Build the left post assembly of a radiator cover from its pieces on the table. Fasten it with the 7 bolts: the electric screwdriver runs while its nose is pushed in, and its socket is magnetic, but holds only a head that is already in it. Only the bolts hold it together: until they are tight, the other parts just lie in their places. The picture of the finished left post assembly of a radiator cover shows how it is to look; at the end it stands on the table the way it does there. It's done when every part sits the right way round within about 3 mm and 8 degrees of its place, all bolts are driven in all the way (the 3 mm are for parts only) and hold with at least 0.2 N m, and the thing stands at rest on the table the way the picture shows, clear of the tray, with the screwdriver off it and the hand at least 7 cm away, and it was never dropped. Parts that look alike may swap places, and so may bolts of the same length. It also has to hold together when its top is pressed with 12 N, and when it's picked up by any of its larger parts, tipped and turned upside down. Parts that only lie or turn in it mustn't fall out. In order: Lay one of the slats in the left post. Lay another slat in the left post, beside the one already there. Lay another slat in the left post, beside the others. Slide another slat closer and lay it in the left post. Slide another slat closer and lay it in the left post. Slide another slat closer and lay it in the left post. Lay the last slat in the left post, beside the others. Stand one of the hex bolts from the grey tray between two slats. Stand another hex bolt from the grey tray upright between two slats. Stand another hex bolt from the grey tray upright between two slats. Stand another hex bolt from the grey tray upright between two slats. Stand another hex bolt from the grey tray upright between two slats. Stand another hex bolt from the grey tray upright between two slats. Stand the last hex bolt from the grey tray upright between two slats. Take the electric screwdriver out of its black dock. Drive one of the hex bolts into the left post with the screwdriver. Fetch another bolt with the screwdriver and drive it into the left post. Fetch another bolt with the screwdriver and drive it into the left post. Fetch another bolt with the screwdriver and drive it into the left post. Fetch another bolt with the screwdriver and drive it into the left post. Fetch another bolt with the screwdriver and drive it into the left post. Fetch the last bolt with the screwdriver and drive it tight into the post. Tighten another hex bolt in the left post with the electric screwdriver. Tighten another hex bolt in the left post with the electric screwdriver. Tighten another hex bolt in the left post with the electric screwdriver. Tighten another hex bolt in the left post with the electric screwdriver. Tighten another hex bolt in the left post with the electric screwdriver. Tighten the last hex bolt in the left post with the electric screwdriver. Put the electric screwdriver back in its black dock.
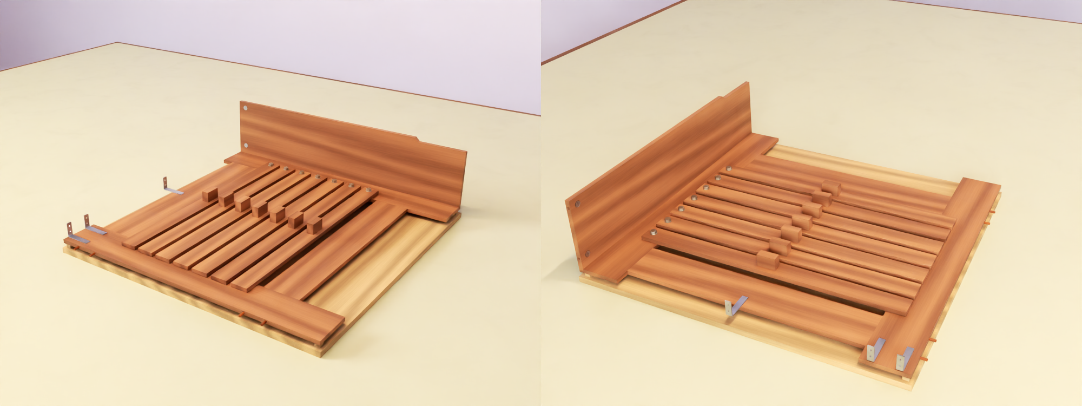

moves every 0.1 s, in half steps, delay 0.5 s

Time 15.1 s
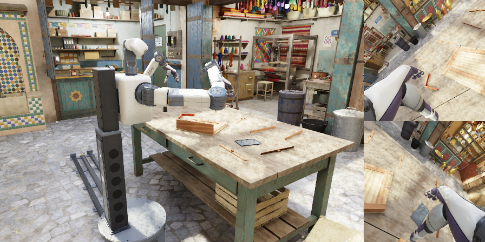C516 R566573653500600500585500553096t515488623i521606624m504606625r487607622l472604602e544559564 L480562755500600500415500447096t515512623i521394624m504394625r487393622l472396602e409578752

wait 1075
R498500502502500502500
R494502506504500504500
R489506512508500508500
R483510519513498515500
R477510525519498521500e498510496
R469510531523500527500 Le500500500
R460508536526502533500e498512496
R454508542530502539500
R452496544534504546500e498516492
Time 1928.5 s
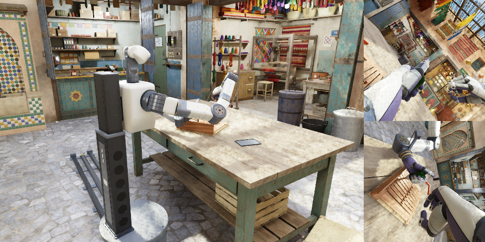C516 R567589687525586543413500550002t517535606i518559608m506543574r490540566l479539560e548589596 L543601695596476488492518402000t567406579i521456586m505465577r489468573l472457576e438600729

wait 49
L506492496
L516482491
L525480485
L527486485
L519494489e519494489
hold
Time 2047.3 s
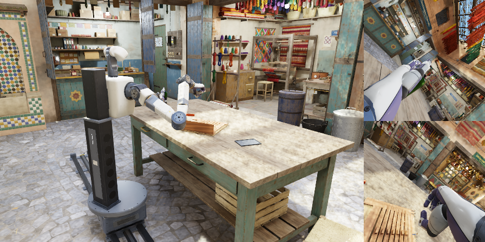C516 R535585717532591528568458559002t517535606i518559608m506543574r490540566l479539560e494608628 L470605864583477551555519419036t569410584i533362601m506356610r480370609l459397598e371602798

Li500501501m500501502r500501502l500501501
L494500500i498511512m500512513r501512513l503509511
L484498499i499507508m500508509r500507509l502506507
L470498499i500501502m500501501r500501501l500501501e467496518
L456500498t498498499i499503503m500504504r500502502l500501501
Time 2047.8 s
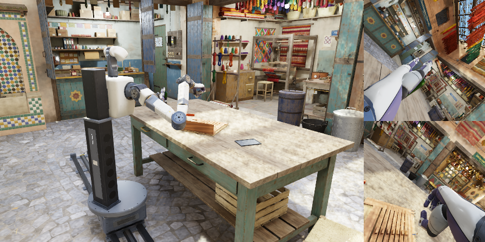C516 R535585717532591528568458559002t517535606i518559608m506543574r490540566l479539560e494608628 L470605864583477551555519419049t569412587i534354593m506343598r477352593l450376582e371602798

L448500498i499503503m500504503r500501501l500501501
L446498497t499499500i500501501m500501501r500497497l501500500
L450496496t501501500i501493492m500492491r499492490l499495494
L460498496500500500500i501495495m500494494r500497497l499497497
L470500499i501493492m500492491r499494492l498495494
L480500499
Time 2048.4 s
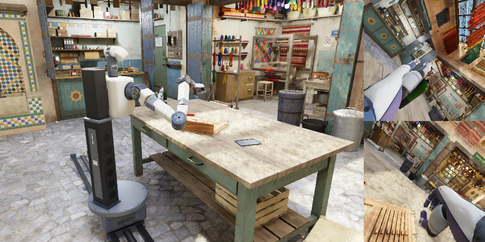C516 R535585717532591528568458559002t517535606i518559608m506543574r490540566l479539560e494608628 L465604864583476551555519419042t568412587i533360601m506350606r478360603l452381588e364601801

L490500500m500497496e492494504
hold
hold
hold
L500500500
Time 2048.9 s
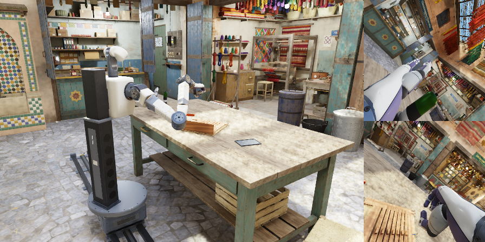C516 R535585717532591528568458559002t517535606i518559608m506543574r490540566l479539560e494608628 L453604863583477551555519419046t568412586i534356597m506346601r478357600l451378585e352602805

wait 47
R500496500 L500496500
R500488500 L500488500e500488500
R500478500 L500478500e500476500
R500468500e500468500 L500468500e502466500
R500460500e500460500 L500460500e500460500
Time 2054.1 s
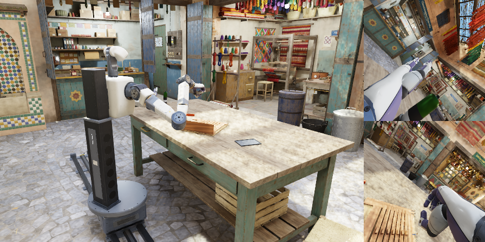C516 R535585717532591528568458559002t517535606i518559608m506543574r490540566l479539560e494608628 L452604863583476551555519419049t568412586i534354593m506343597r477355597l450376582e350601805

R500450500e500450500 L500450500e500450500
R500444500e498444500 L500444500e500442500
R500436500e498436500 L500436500e500436498
R500432500e496430500 L500430500e500430496
R500428500e492426502 L500426500e502424494
